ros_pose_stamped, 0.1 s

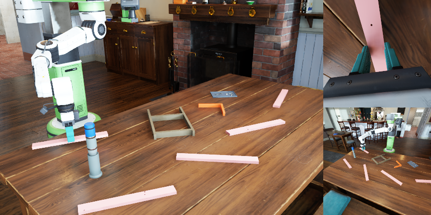R 758 -443 49, 0 0 -100, -90 43 1, 34. Base. Camera 1872 -976 625, -67 65 -36, 70 71 -3
pose: {position: {x: 0.7585, y: -0.4430, z: 0.0488}, orientation: {x: 0.532, y: -0.847, z: -0.003, w: 0.001}}
gripper: {position: 0.0341}
base: {forward: 0.0000, left: 0.0000, turn_left: 0.000}

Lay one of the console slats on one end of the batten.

pose: {position: {x: 0.7602, y: -0.4350, z: 0.0734}, orientation: {x: 0.575, y: -0.818, z: -0.003, w: 0.001}}
gripper: {position: 0.0013}
